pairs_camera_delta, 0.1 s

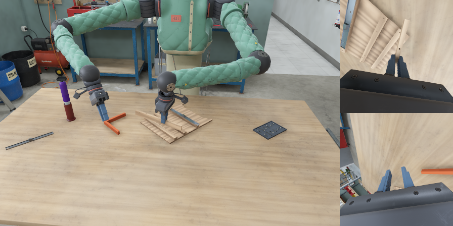R -293 23 1143, 32 95 4, -48 13 87, 28. L -27 31 1181, -7 77 63, -41 55 -72, 8. Base. Camera 760, 0 -85 -53

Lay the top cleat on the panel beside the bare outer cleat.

R: position x=-55 y=+9 z=+6 rotation rx=+4.5 ry=-1.8 rz=+2.9 | L: position x=-23 y=+12 z=+29 rotation rx=-6.0 ry=+15.3 rz=+7.6 grip=-8 | base forward=+0 left=+0 turn_left=+0.0
